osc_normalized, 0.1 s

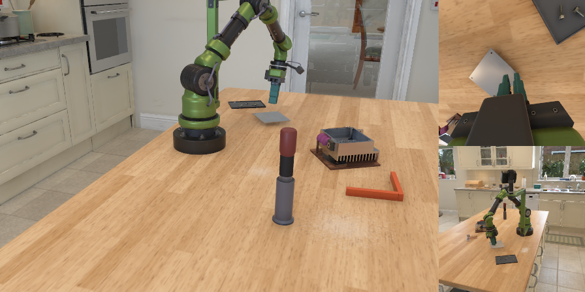R 154 402 60, -8 -19 -98, 2 98 -20, 11. Camera 464 -1164 485, -30 88 -36, 95 32 0

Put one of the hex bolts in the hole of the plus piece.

[-0.061, 0.036, 0.004, 0.017, 0.023, 0.148, 0.77]
